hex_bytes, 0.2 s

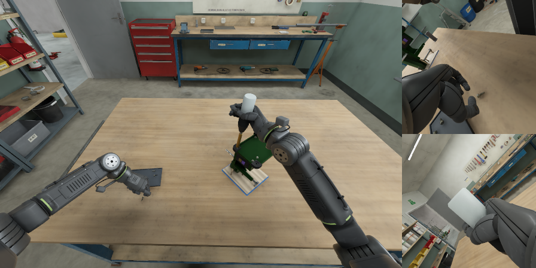R 103 297 424, -94 -2 34, 34 -3 94, 0, tips 15 42 99, 17 45 104, 4 36 100, -11 42 103, -24 59 92. L -247 647 304, 0 100 1, -98 0 22, 6, tips 15 -26 91, 15 -53 92, 6 -36 62, -8 -34 55, -18 -33 50. Base. Camera 670, 0 69 72, 100 0 0

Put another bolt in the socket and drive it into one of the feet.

7E9800805800800800FFF7F37FF7F480080080080080080080E7ED7F47FF7F0800800800800800800800EB4800800800800800800800800800800800800800800800800800800
